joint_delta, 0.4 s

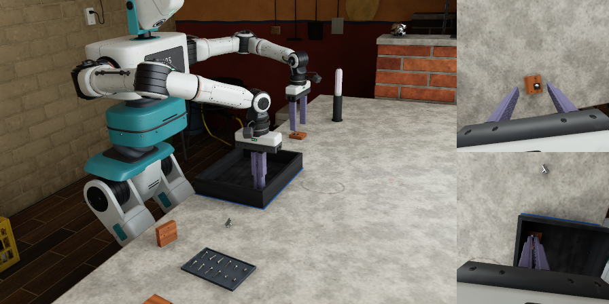R joints 99 17 -115 80 -77 70 149, 510 -80 43, 0 1 -100, -100 0 0, 4. L joints 86 76 -95 98 -92 82 -162, 427 444 55, 0 1 -100, -7 -100 -1, 76. Torso joints 298. Base. Camera 1050 -1151 637, -48 80 -38, 87 49 -5

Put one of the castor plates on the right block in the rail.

R499499499500498498501514 B500500500
